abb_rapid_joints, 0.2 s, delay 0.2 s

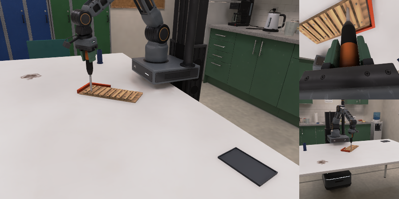R joints -16 28 97 -3 63 -17, 495 113 193, -12 -8 -99, 56 -83 0, 33. Torso joints 480. Base. Camera 726 1208 469, -42 -81 -41, -89 45 3
MoveAbsJ [-15.7,28.1,96.9,-3.0,62.9,-17.0], vmax, fine, tool0;
g_MoveTo 33.2;
Set_torso [479.9];
Set_base [0.0,0.0,0.0];

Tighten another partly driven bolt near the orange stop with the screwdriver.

MoveAbsJ [-15.7,28.4,97.0,-3.1,62.6,-17.0], vmax, fine, tool0;
g_MoveTo 0.1;
